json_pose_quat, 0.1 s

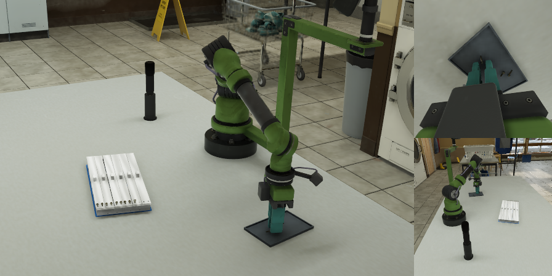R 171 475 781, 0 0 -100, -35 -93 0, 12. Camera 950 1445 1538, -47 -79 -40, -87 50 3
{"arm": {"position": [0.171, 0.475, 0.781], "rotation": [0.000, -0.984, 0.180, 0.000], "gripper": 0.012}}

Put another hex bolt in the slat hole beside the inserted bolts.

{"arm": {"position": [0.171, 0.476, 0.776], "rotation": [0.001, -0.984, 0.181, 0.000]}}
